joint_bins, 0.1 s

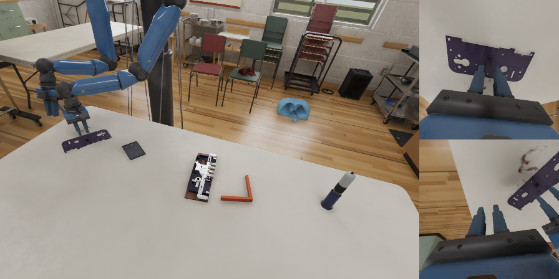R joints 16 -6 113 9 -89 -25, 456 -289 113, 33 6 -94, -18 98 0, 20. L joints -41 26 63 0 -89 -82, 464 -121 57, 0 1 -100, 83 -56 -1, 24. Torso joints 727. Base. Camera 1063 670 724, -75 -17 -64, -29 95 8

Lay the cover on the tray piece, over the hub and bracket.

128 128 128 128 128 128 54 128 128 126 128 130 128 64 128 128 128 128
